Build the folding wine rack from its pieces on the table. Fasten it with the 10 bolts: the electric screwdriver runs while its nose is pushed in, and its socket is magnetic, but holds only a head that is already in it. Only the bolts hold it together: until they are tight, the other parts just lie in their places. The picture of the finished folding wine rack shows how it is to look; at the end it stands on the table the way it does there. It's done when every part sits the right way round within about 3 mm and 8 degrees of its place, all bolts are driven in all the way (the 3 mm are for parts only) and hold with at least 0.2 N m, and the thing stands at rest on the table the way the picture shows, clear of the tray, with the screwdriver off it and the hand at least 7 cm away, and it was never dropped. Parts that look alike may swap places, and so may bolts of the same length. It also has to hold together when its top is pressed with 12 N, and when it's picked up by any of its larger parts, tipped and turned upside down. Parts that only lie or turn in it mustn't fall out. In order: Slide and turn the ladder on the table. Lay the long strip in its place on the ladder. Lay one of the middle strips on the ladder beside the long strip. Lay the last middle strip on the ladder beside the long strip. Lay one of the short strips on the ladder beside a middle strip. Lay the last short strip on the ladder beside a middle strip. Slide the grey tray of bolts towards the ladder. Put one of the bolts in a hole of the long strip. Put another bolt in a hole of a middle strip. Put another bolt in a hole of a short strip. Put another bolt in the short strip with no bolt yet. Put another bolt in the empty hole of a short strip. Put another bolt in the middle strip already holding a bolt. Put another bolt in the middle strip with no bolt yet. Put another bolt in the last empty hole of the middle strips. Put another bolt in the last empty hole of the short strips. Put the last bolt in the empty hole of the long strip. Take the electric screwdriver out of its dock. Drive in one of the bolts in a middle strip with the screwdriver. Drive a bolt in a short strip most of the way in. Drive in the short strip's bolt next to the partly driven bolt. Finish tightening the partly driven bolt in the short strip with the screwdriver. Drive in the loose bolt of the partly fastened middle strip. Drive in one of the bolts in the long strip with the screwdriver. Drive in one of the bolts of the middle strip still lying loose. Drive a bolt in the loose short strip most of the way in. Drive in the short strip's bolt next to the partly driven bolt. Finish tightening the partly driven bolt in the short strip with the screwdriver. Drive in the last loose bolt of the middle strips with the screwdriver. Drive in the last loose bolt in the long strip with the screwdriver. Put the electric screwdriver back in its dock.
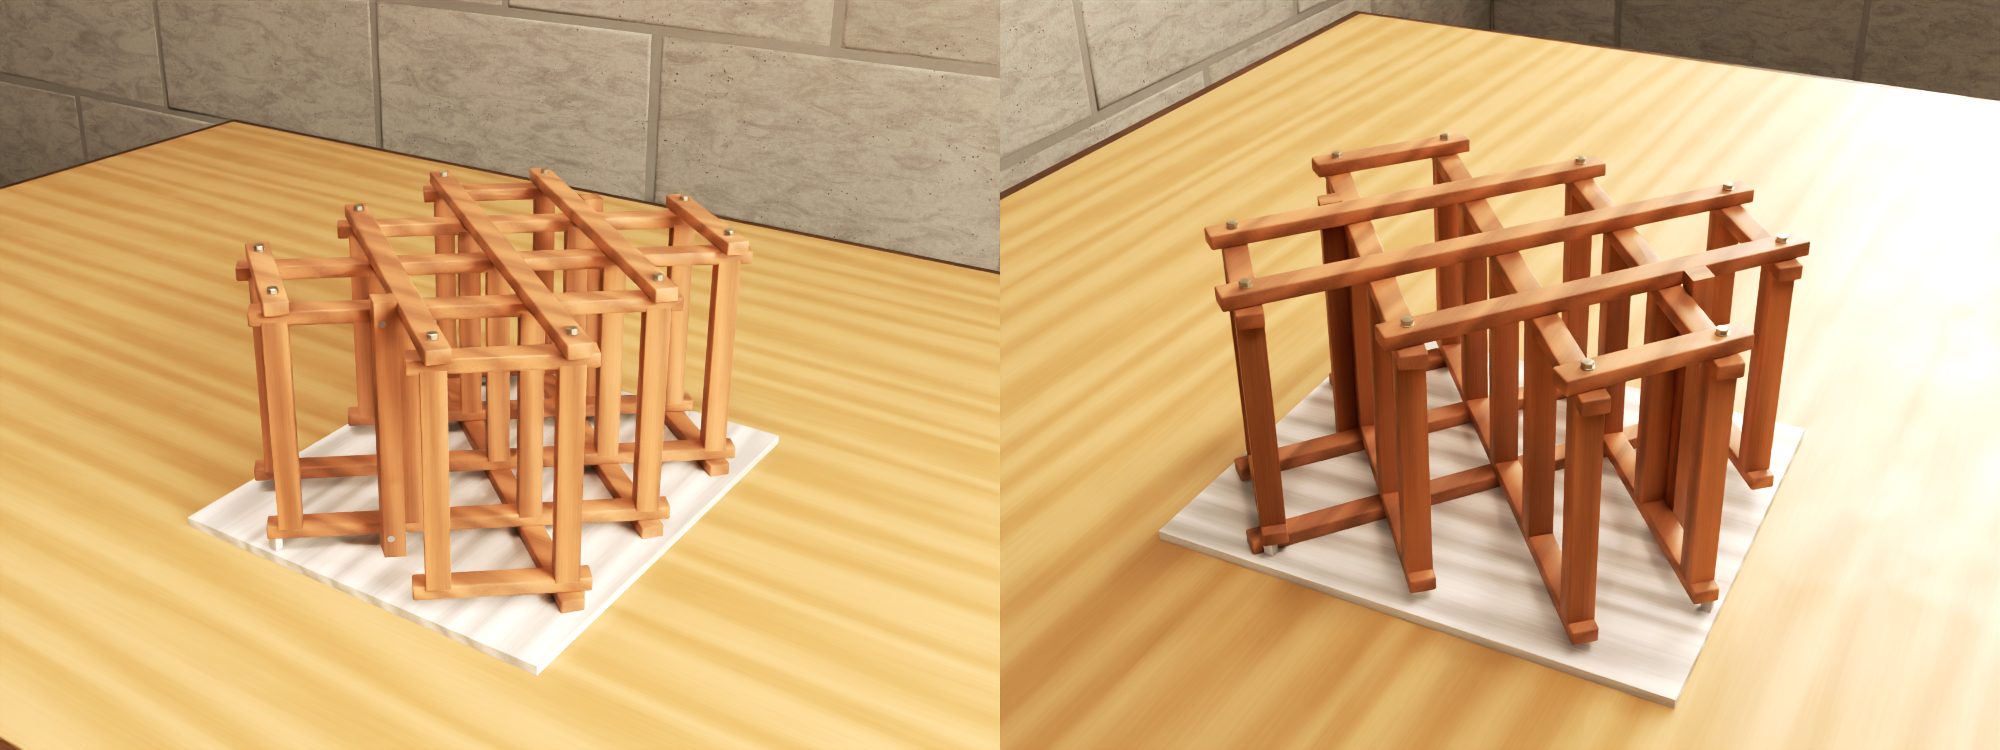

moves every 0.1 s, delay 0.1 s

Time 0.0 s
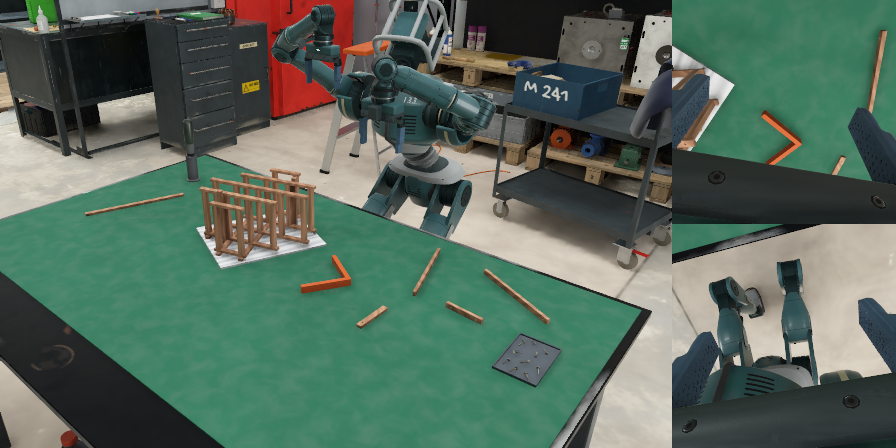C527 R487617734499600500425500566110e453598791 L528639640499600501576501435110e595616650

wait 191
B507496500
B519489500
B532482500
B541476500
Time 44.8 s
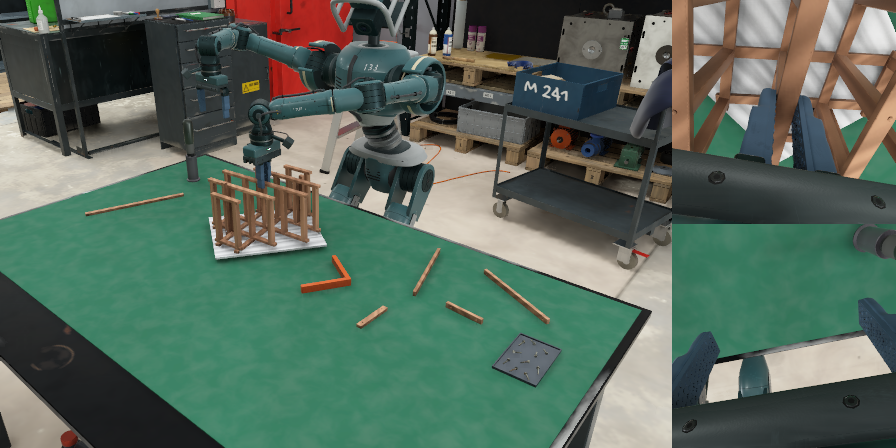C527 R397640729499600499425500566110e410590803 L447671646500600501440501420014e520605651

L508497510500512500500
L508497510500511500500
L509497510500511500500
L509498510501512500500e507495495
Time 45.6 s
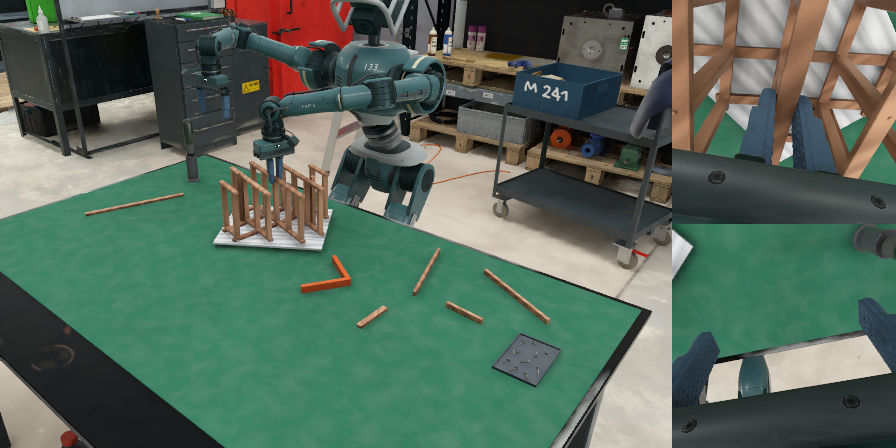C527 R397640729499600499425500566110e410590803 L455671655501600501414501449014e528602646

L509497510500512500500
L508498510500511500500
L508497510501511500500
L509497510500512500500e506496498
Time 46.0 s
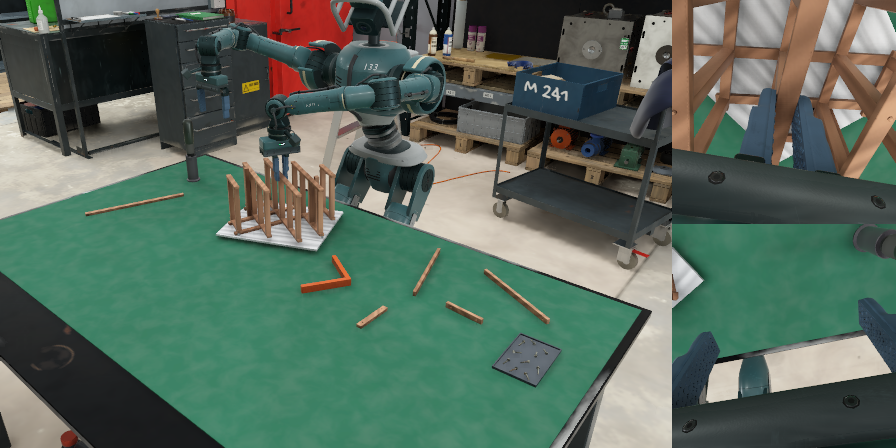C527 R397640729499600499425500566110e410590804 L458670659501600500406501466014e530602644

L509498509500511500500
L508498509500510500500
L506498508500509500500
L505500506500507500500
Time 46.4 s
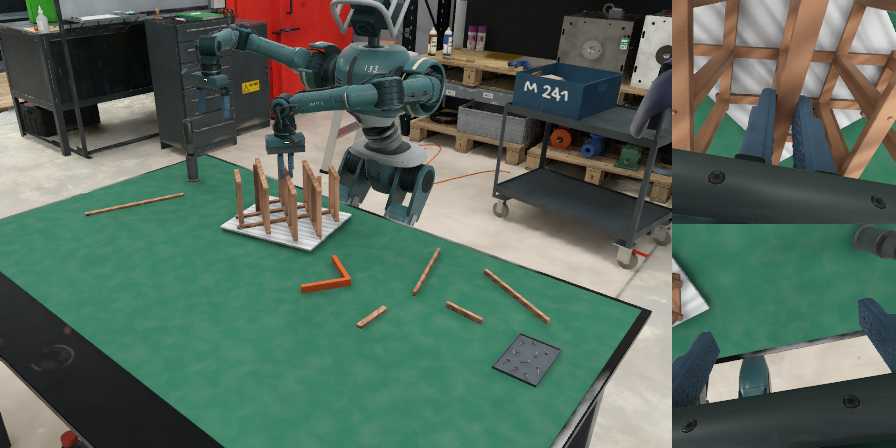C527 R397640729499600499425500566110e410591803 L461671663501600500402501481014e532601644

L504501504501505500500
L502501503500503500500
L501501502
L500501501
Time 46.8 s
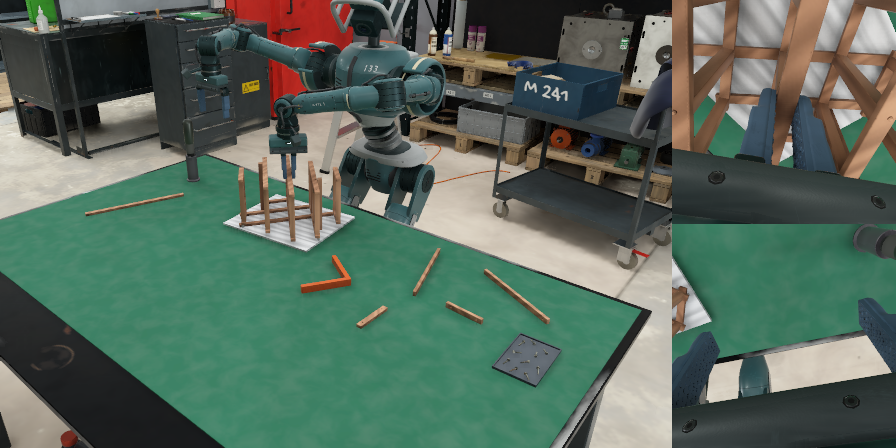C527 R398640729499600499425500566110e410591803 L463672665501600500401501489014e533602643

L500500500
L500500500
hold
hold
hold
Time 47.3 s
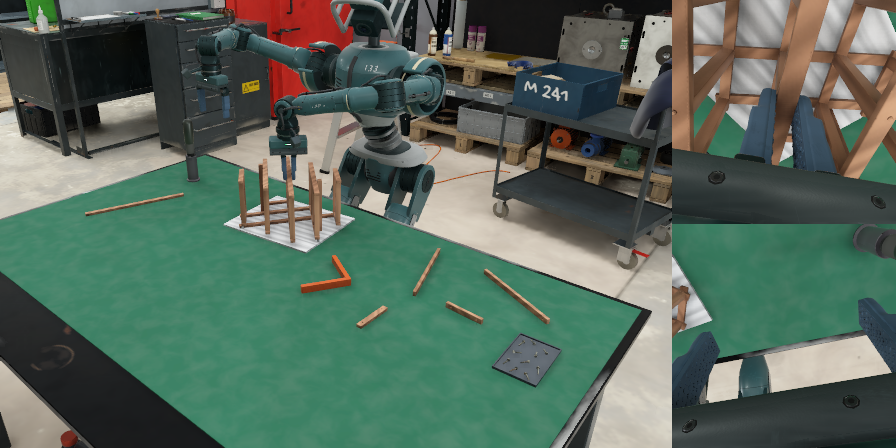C527 R398640729499600499425500566110e410591803 L463673665501600500401501489014e533602643

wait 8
L501502501500501500514
hold
L500501500
L500498499e500495501
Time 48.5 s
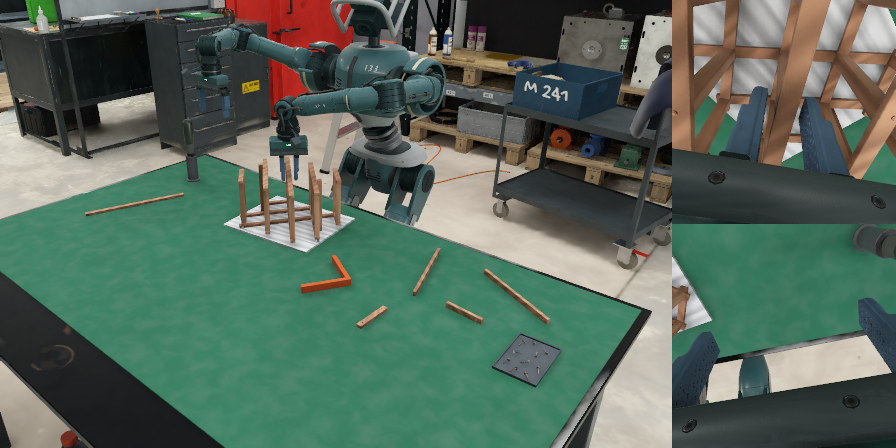C527 R398640729499600499425500566110e410591803 L463673665501600500400501490028e533603643

L500494500500500500512
L500489500
L500487500500500500515
L500486500
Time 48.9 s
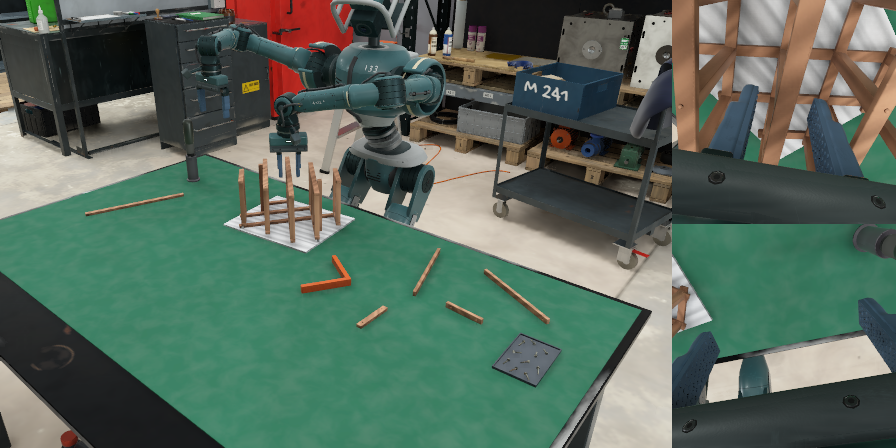C527 R398640729499600499425500566110e410591803 L463669665501600500400501490049e533600643

L500486500500500500515
L500487499
L500488500500500500515
L500488500
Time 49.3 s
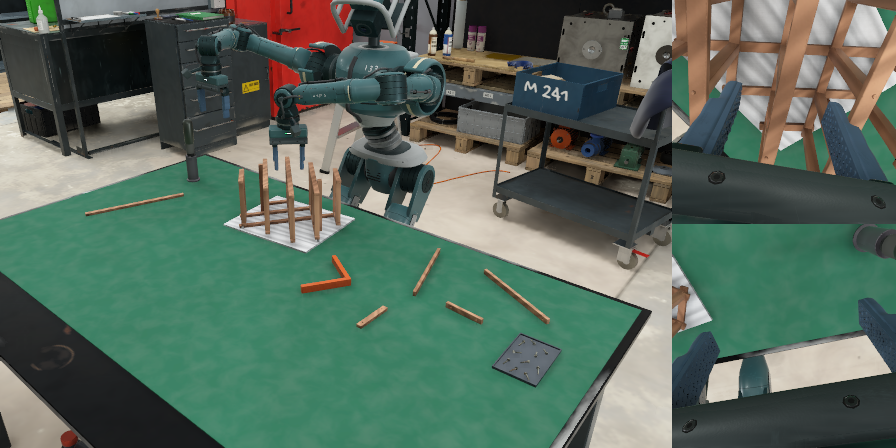C527 R398640729499600499425500566110e410591803 L463663665501600500400501490073e534597643

L500489500500500500507
L500492500
L500496500
hold
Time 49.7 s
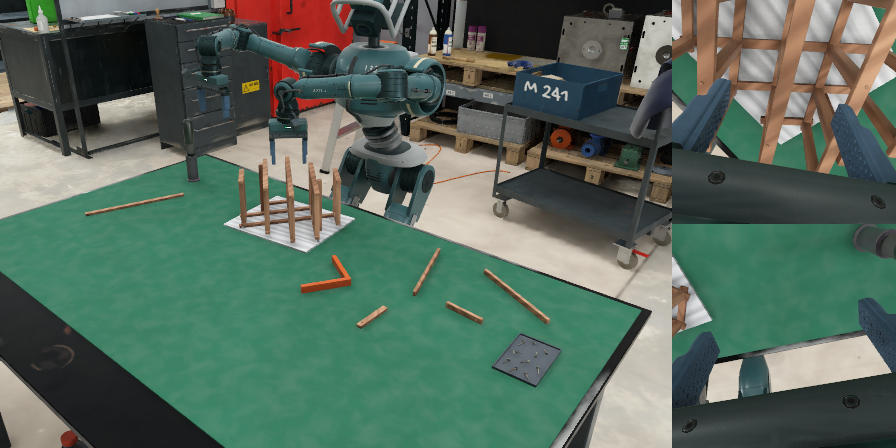C527 R398640729499600499425500566110e410591803 L463660665501600500400501490080e534596644

hold
hold
hold
hold
hold
hold
hold
hold
hold
L500499500
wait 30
L500495500
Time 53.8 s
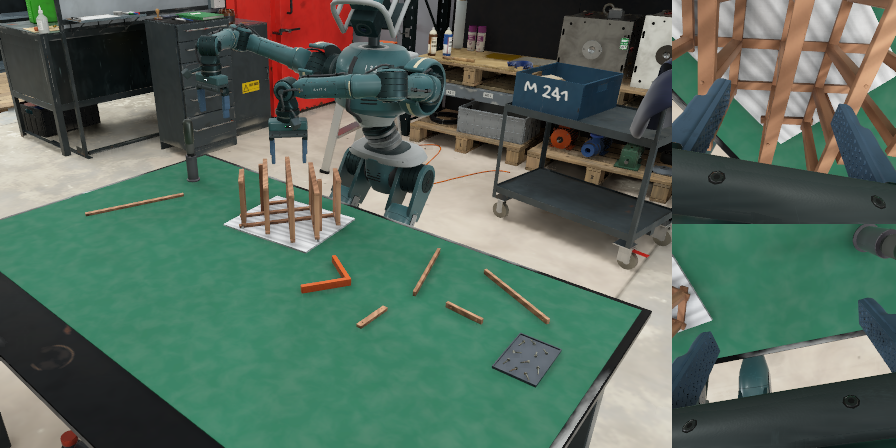C527 R398640729499600499425500566110e410591803 L463660665501600500400501490080e534596644

L500488500
L500489500
hold
hold
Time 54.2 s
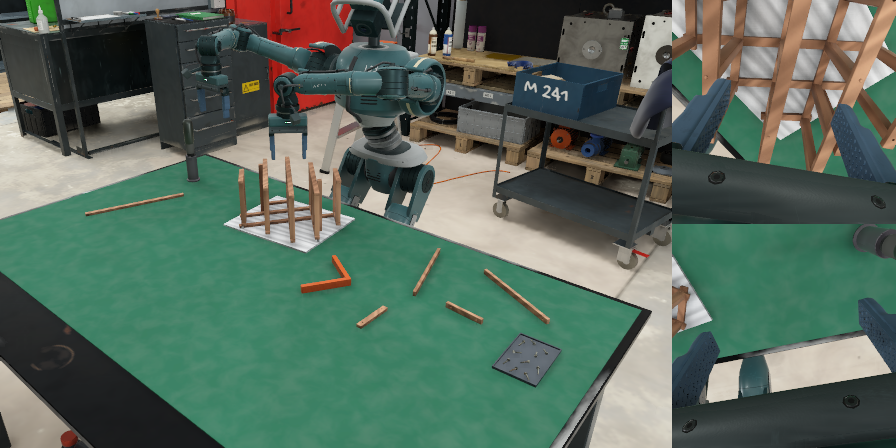C527 R398640729499600499425500566110e410591803 L463656665501600500400501490080e534594644

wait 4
B500501500
B500506500
B500514500
B500522500
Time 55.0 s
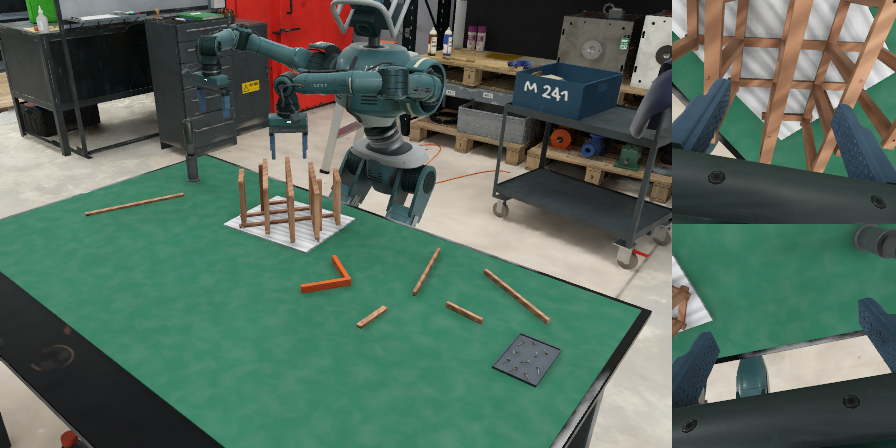C527 R398640728499600499425500566110e411591803 L464656665501600500400501490080e535595643

B500527500
B500530500
B500529500
B500526500
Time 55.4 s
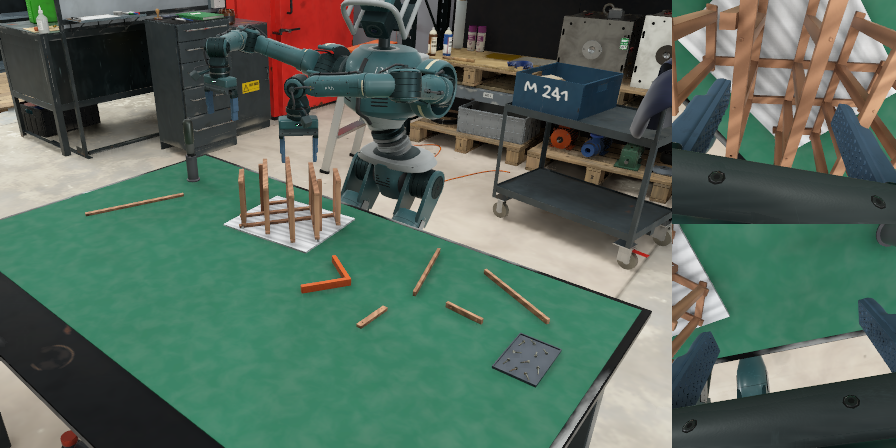C527 R407640721499600499425500566110e419591796 L472656657501600500400501490080e544595636

B500520500
B500512500
hold
hold
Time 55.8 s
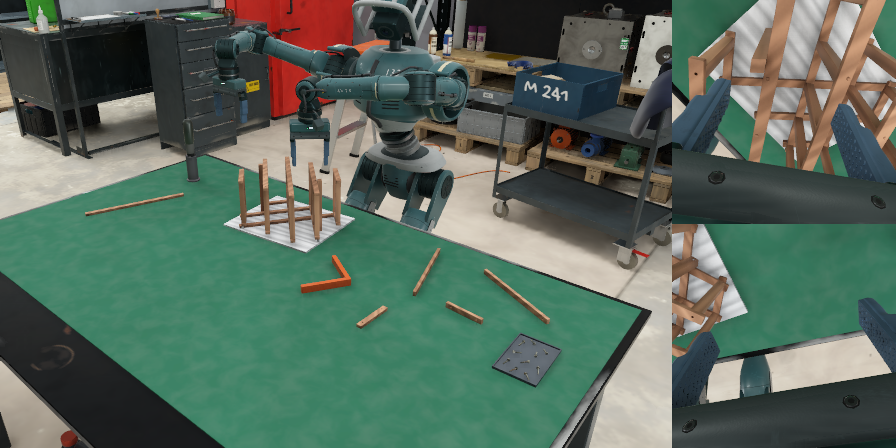C527 R414640714499600499425500566110e427591789 L480656651501600500400501490080e551595630

hold
hold
hold
hold
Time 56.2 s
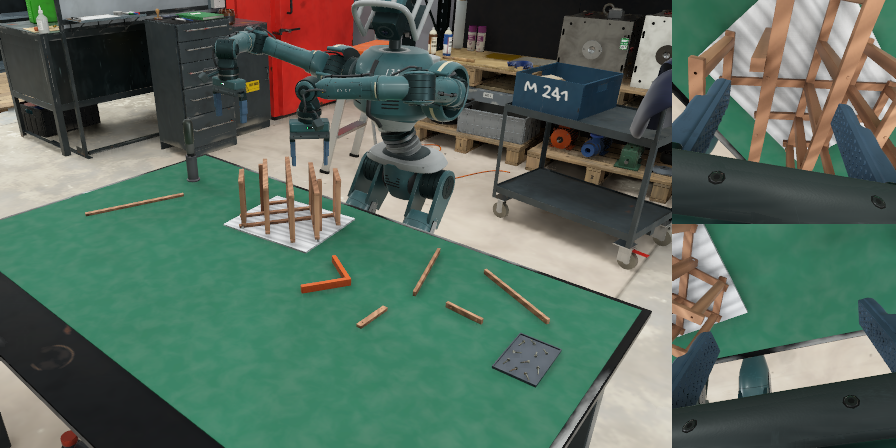C527 R414640715499600499425500566110e426591790 L479656651501600500400501490080e550595630

hold
hold
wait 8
R497504499499502501500
R494508498499505501500
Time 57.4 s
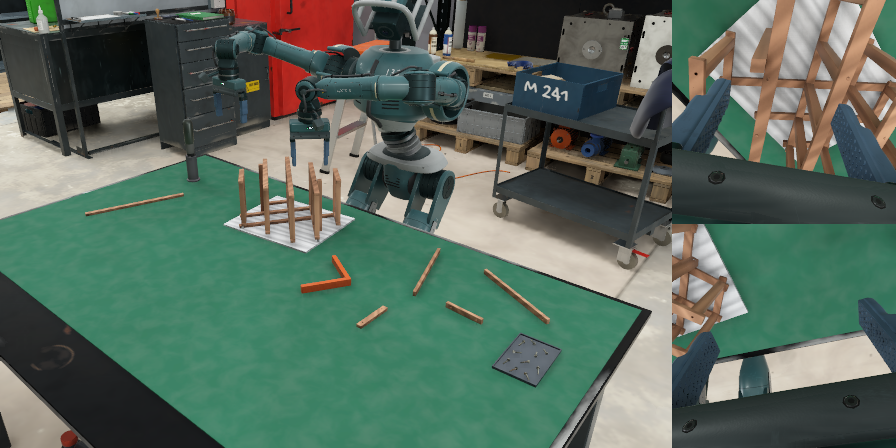C527 R413640715498600498426500567110e426591790 L479656651501600500400501490080e551595630

R489515497498509502500
R485521496496513504500
R482524496496515505500
R481525496496516505500
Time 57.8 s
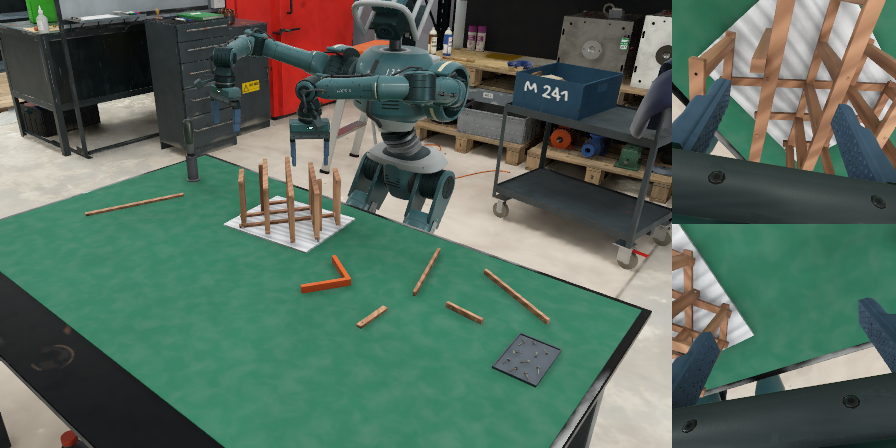C527 R408647713494600495436500577110e426594790 L479656651501600500400501490080e551595630

R480526496497517505500
R480527496497517505497
R481526495497516506500e498503493
R481526495497516506500
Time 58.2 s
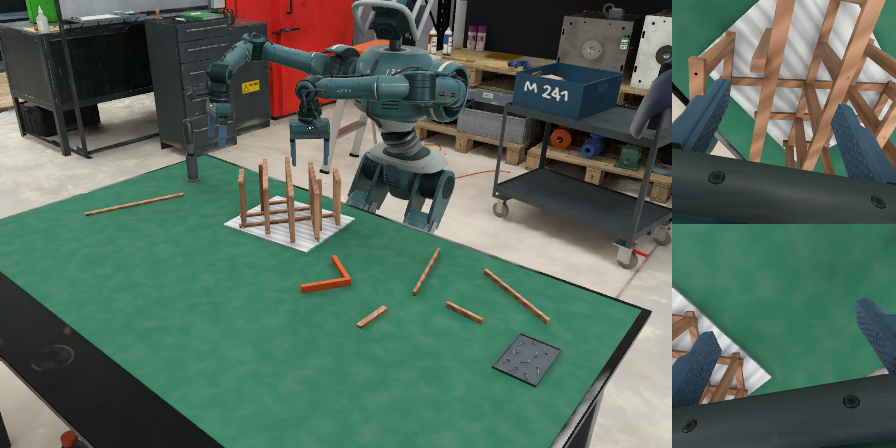C527 R399659711485599493458500591107e424597789 L479656651501600500400501490080e551595630

R481525495498516506500
R480526496498516507500
R480526496499516507500e495511487
R481525496499516506500e495516486
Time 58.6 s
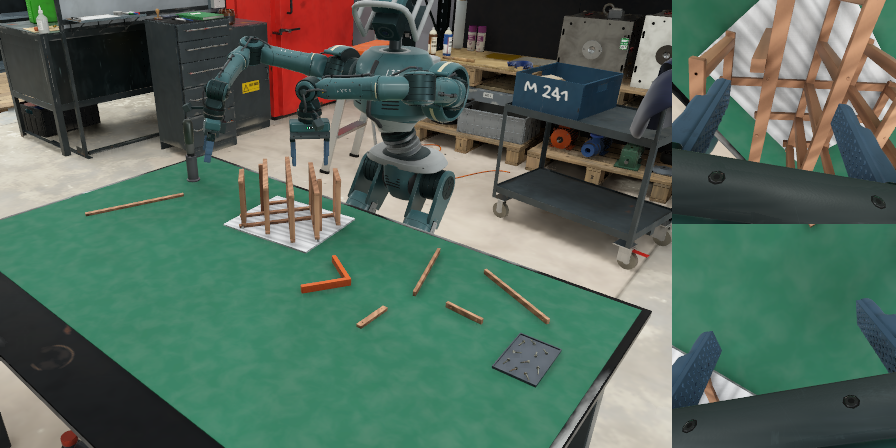C527 R390671709474596495482500598107e423599783 L479656651501600500400501490080e551595630

R481526497499516506500
R481526497500516507500
R481525497500516507500
R482526498500516506497
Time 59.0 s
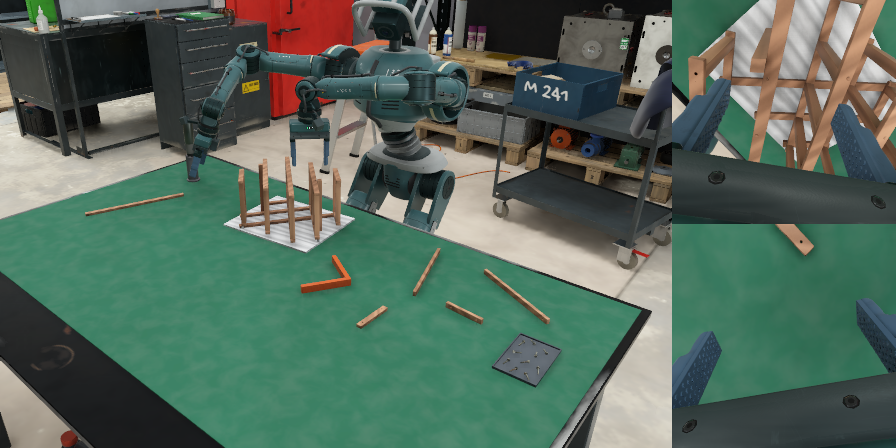C527 R381684708464593503510500599107e421606773 L479656651501600500400501490080e551595630

R482525498501515506507
R483522498502514506500
R488517499501511504500
R492511499500507503500
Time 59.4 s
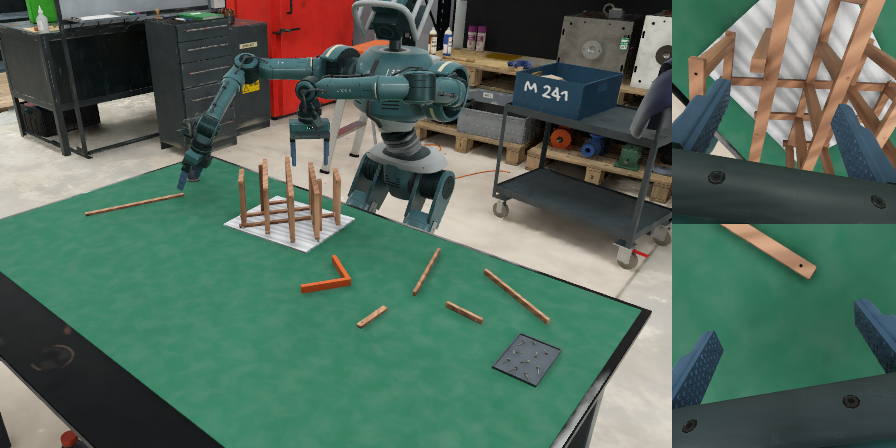C527 R374694707459590513531500595104e421612763 L479656651501600500400501490080e551595630

R496505500500504502500
hold
R500500500
hold
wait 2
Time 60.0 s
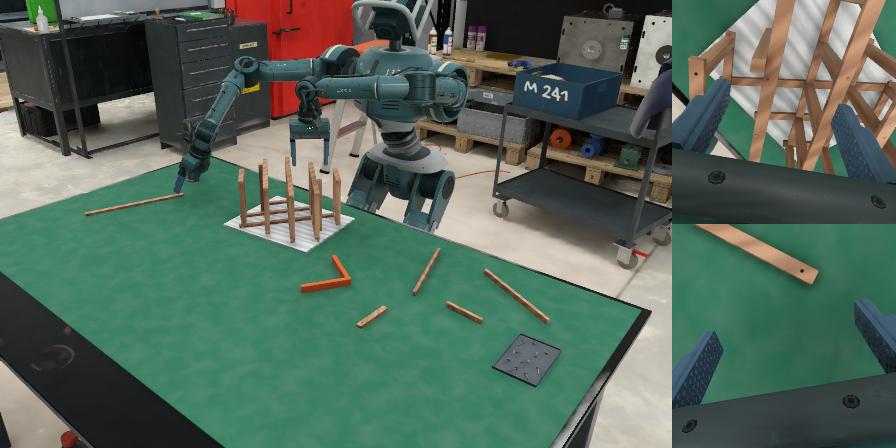C527 R373695707458589515534501594104e421613761 L479656651501600500400501490080e551595630

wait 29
R499500500500499500496
R497501501500496500500
R495503502500492500489
R492505503500488500500
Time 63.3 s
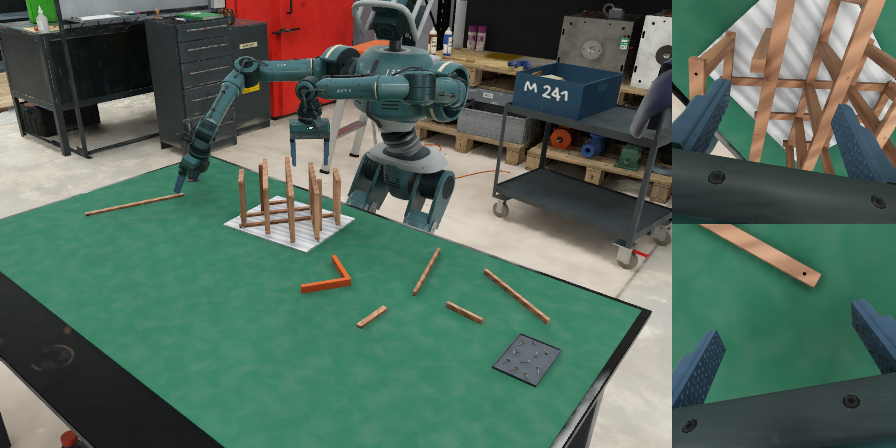C527 R372695707457589513530501595096e421613762 L479656651501600500400501490080e551595630

R489505503500485500488
R488505503500483500500
R488506504500482500486
R488506503500482500500
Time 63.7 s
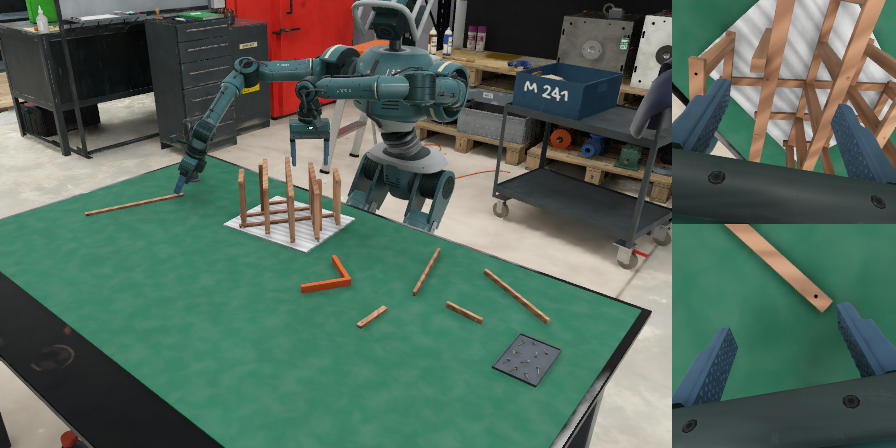C527 R367698708455589501503500600070e421615768 L479656651501600500400501490080e551595630

R488506503500483500487
R489506503500483500500
R489505503500482500487
R489505503500482500500
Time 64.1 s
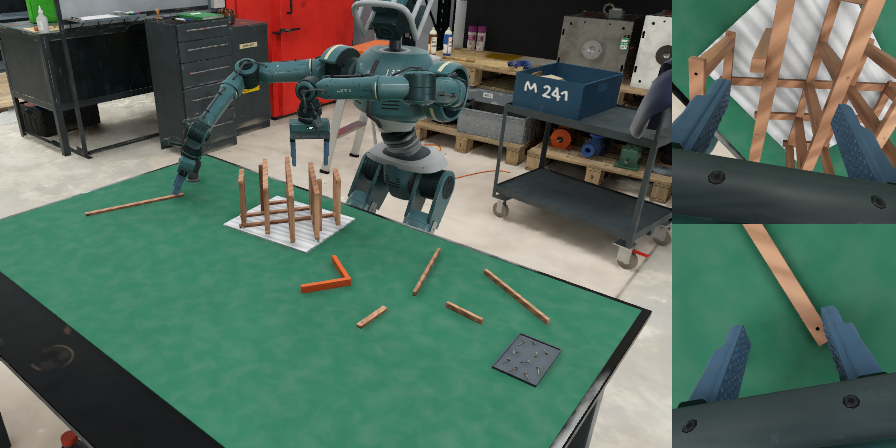C527 R362701710456589489476500597048e421617772 L479656651501600500400501490080e551595630

R489505503499483500488
R490505504500484500500
R491505504500486500495
R493504502500489500500
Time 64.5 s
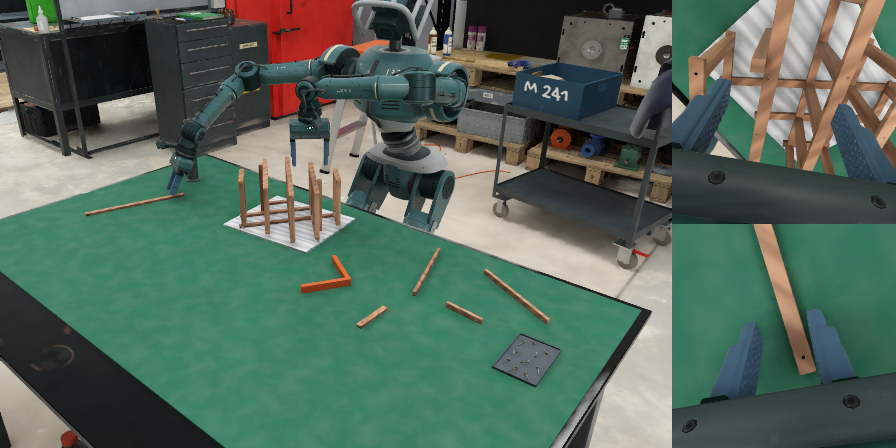C527 R358702711460589480456500590032e421619774 L479656651501600500400501490080e551595630

R496502501500494500500
hold
hold
hold
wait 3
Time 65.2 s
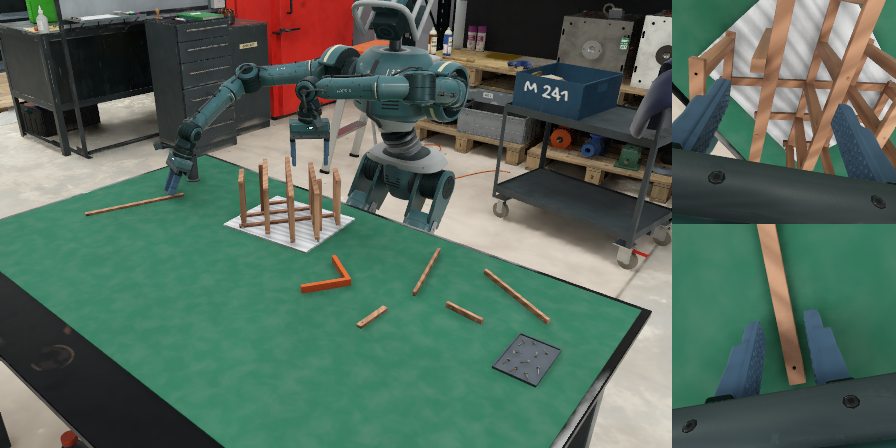C527 R356703712462589477449500586032e421621775 L479656651501600500400501490080e551595630

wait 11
R500502500500500500494
R500506500
R500509500500500500493
R500509500
R500507500
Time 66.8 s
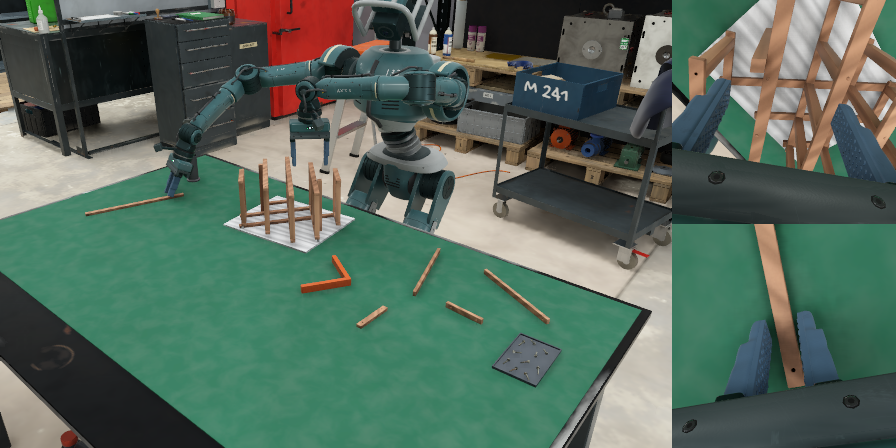C527 R356706712462589477449500586022e421623774 L479656651501600500400501490080e551595630

hold
hold
R500500500500500500478
hold
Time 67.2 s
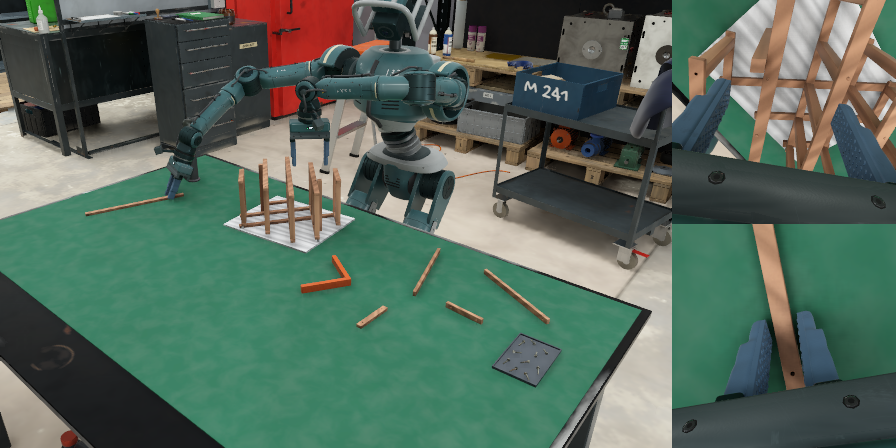C527 R356707712462589477449500586018e421623773 L479656651501600500400501490080e551595630

hold
hold
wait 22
R500497500 L502500499500499500500
R500492500 L505499497500497500500
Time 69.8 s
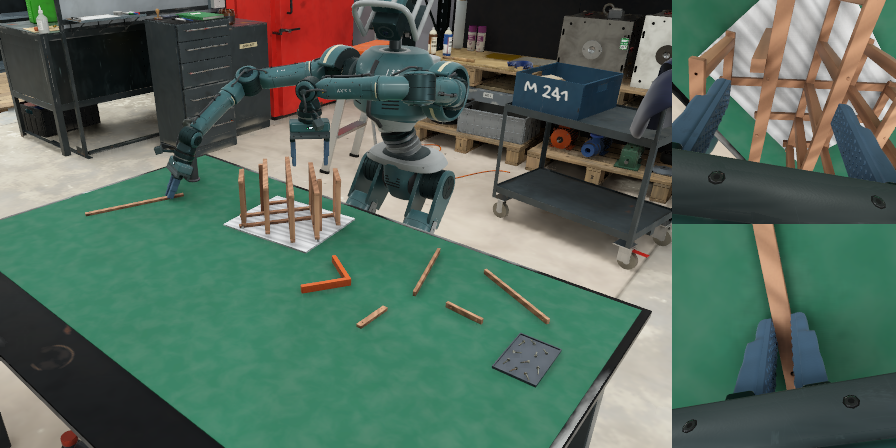C527 R356707712462589477449500586013e421623773 L479656651501600500401501490080e551595630

R502483499 L509498493500495500500
R506475497 L513497489500492500500
R513470496500501500500e500480512 L517497487500490500500
R521467493500502500500 L518497487500490500500
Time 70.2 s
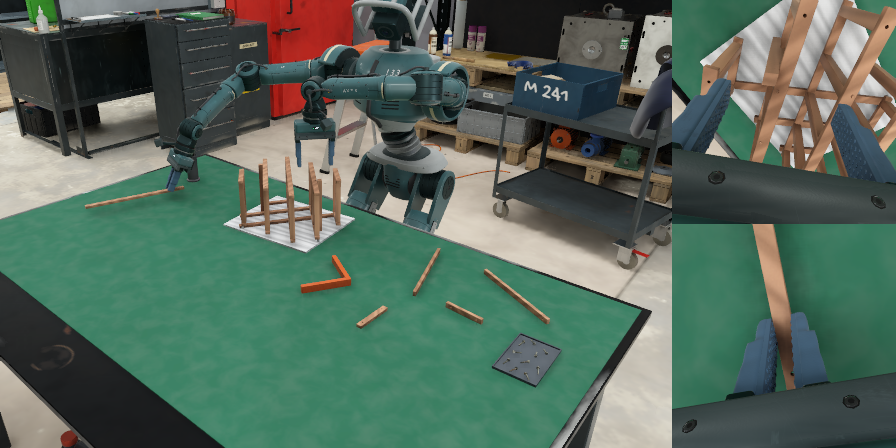C527 R358699711462589477449500586013e421620776 L484655648501600500402501481080e555594628

R527467491500502500500 L518498487500490500500
R531468490500502500500 L519498486500489500500
R533466490500502500500 L518495486500489500500
R535466490500502500500 L519496487500490500500
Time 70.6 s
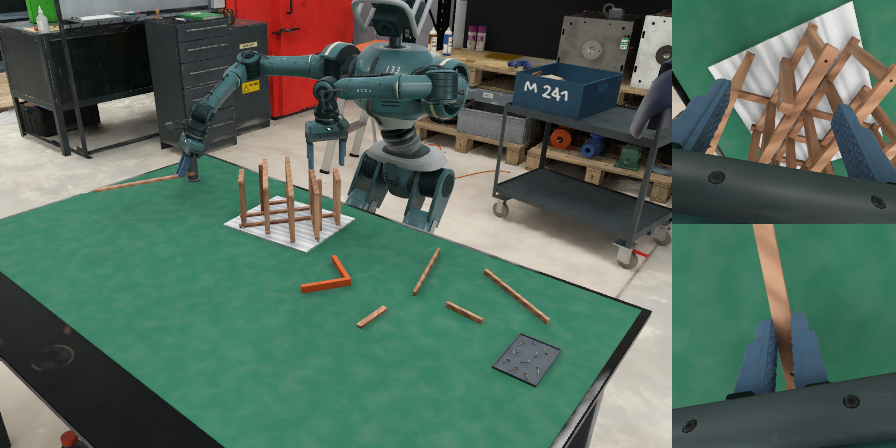C527 R373682707460589478452500588013e422610784 L493654641500600500407500463080e566592624

R535467489500502500500e502486505 L518497486500490499500
R535467488500502499500 L518497486500489499500
R535467489500503499500 L518496486500489500500
R535466489 L518496487500489500500e521496499
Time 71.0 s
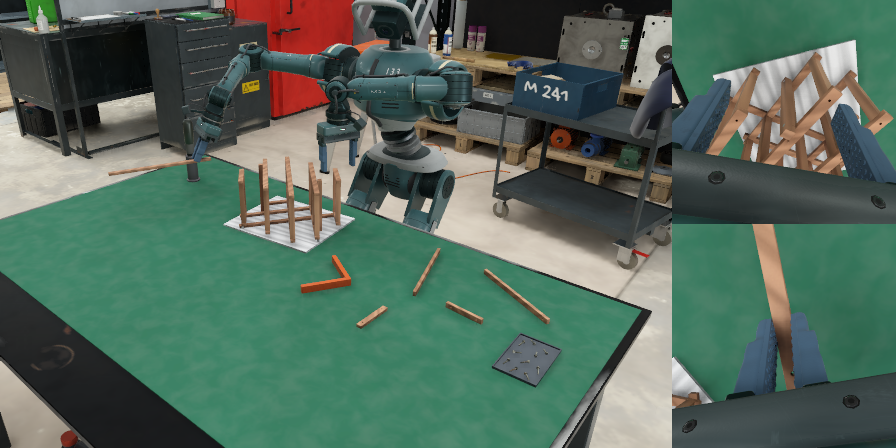C527 R388667702460589479456501590013e423604786 L501652635500600500414501448080e575593622

R536468488501502500500e501485493 L518498487500489500500
R537471488501502499500 L518497486500490500500
R539478487500502499500 L519497486500490500500
R542487487500502500500 L519497486500489499500
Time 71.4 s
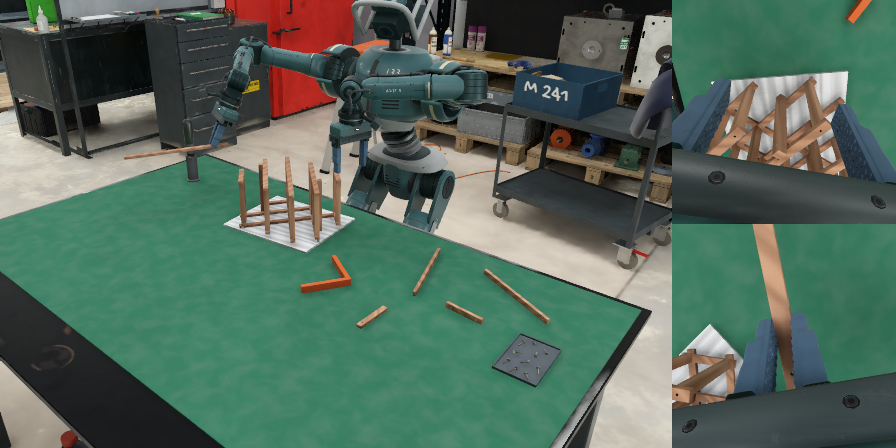C527 R405655697459589481459501591013e423599783 L510651629500600501424500435080e584592622

R544494486500503500500e500488478 L518497486500489499500
R546498484 L518497486500490500500
R547499484500502500500 L519497486500490500500
R547500485500502500500 L519496487500489500500
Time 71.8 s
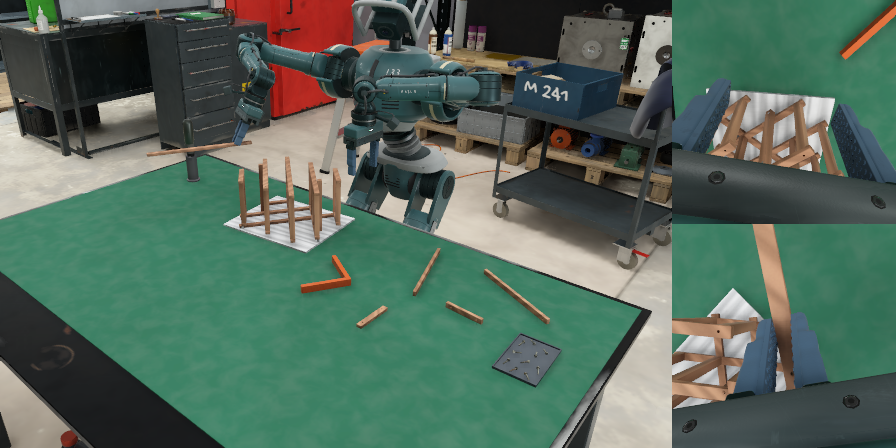C527 R422653691459589482462501592013e423595775 L517650624500600501434501425080e591593622

R547500485500502499500e505489464 L518496487500489500500
R547501485500502499500 L518497487500489500500
R547502486500502500500 L518498486500490500500
R547503487500502500500 L517498486500490500500
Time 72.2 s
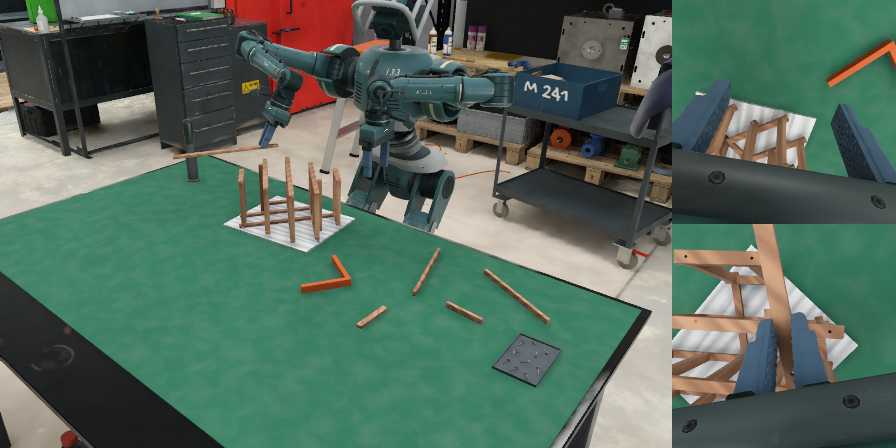C527 R446653684458589484465501594013e426590754 L526648618500600501449501414080e601595623

R547503486500502500500e516493457 L517497486500489500500e515499504
R547503485500502500500 L518497486500489499500
R546503485500502500500 L519497486500489500500
R546503485500502499500 L519497486500490500500
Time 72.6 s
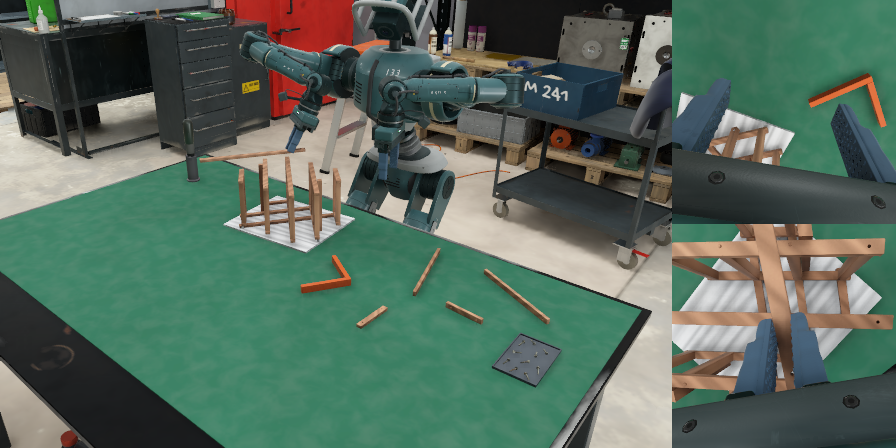C527 R467655678457589485469501595013e435588735 L534647612500600501465501406080e608595625

R546503486500502499500e528497461 L518496487500490500500
R543503486500502500500 L517496488500490500500
R535502489 L514498490500492499500
R524502493500501500500 L509499493500495500500
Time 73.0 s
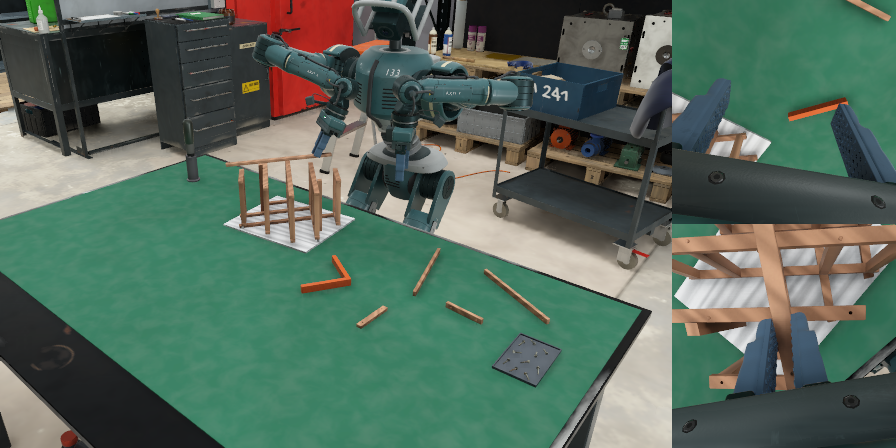C527 R486656673457589487471500596013e447588719 L542645606500600501479501402080e613597626

R513501496 L505499496500497500500
hold
R501500500
hold
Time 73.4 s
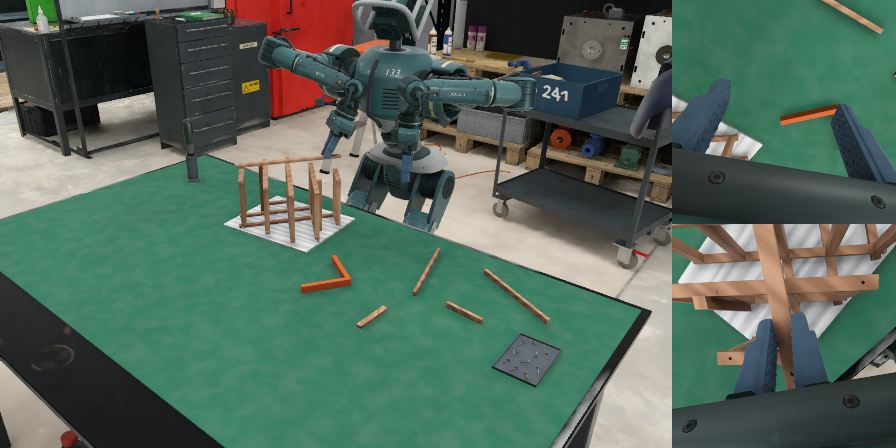C527 R489656672457590487472501596013e450588716 L543645605500600501481501402080e614597627

hold
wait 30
R500502500
R499506501
R499511501
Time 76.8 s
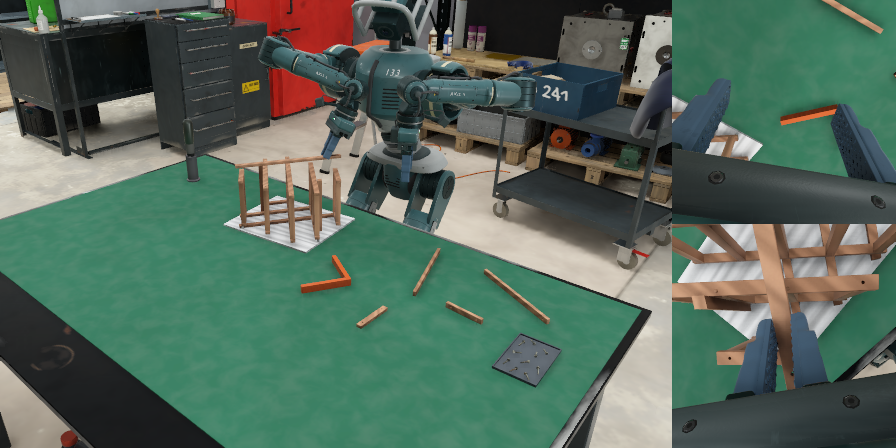C527 R489656672457590487472500596013e450589716 L543645605500600501481501402080e614597627

R499514501
R500516502
R500514502
R500509501
